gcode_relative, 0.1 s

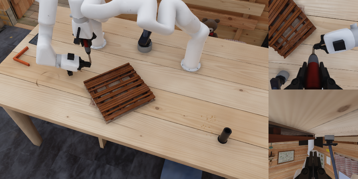R 342 -262 88, -45 82 -36, -88 -48 0, 2. L 332 -239 256, 0 1 -100, 11 -99 -1, 32. Camera 1209 348 1122, -59 -21 -78, -32 95 -1

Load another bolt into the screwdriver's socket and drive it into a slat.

T1 G91 G1 X0.0 Y0.0 Z0.0 A0.0 B0.0 C0.0 S0.0
T2 G91 G1 X0.0 Y0.0 Z0.0 A0.0 B0.0 C0.0 S0.0
